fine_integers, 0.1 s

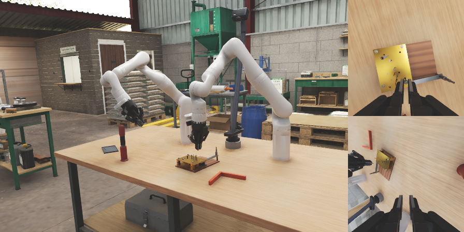R 492 -333 991, -31 46 -83, 28 -79 -54, 14. L 410 14 882, -13 -15 -98, -95 30 8, 8. Camera 1568 829 1297, -75 -63 -18, -64 77 -5
49243,-33315,99118,-25390,-4827,3091,1401,41027,1370,88153,17567,-23664,652,808

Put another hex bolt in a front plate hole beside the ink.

49432,-37754,99281,-26673,-1175,3756,990,39679,4175,86574,17282,-25626,167,0
